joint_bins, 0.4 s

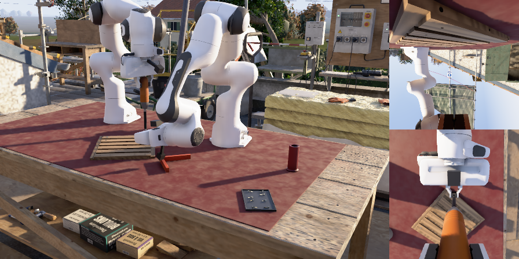R joints 39 23 19 91 -7 67 -22, 449 189 1081, 0 2 -100, 99 -17 0, 34. L joints -26 27 21 138 68 78 18, 451 201 883, -17 -97 -15, 99 -17 0, 2. Camera 1625 1195 1341, -80 -52 -28, -55 84 1

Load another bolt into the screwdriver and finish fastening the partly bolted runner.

128 128 128 130 128 126 128 79 128 128 128 128 128 128 128 0
